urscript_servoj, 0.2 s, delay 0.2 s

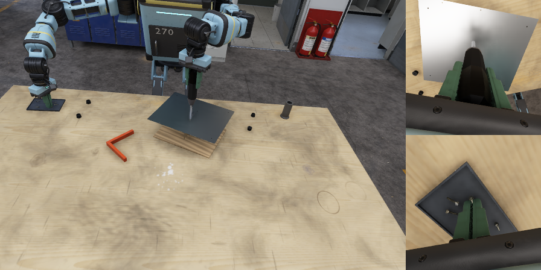R joints 97 73 -99 77 -89 64 -64, 458 -570 15, 0 0 -100, 93 -36 0, 2. L joints 123 12 -87 56 94 -99 16, 623 105 290, -1 0 -100, -47 -88 0, 33. Torso joints 424. Base. Camera 1556 76 837, -75 7 -65, 2 100 10
servoj([1.7016, 1.2700, -1.7216, 1.3386, -1.5550, 1.1212, -1.1255]) # right
rq_move(251) # right
servoj([2.1521, 0.2174, -1.5151, 0.9803, 1.6447, -1.7308, 0.2802]) # left
rq_move(178) # left
set_torso([0.424])
set_base([0.000, 0.000, 0.0000])

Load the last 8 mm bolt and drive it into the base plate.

servoj([1.7045, 1.2731, -1.7200, 1.3429, -1.5565, 1.1264, -1.1238]) # right
rq_move(255) # right
servoj([2.1582, 0.2157, -1.5123, 0.9767, 1.6462, -1.7372, 0.2789]) # left
rq_move(255) # left
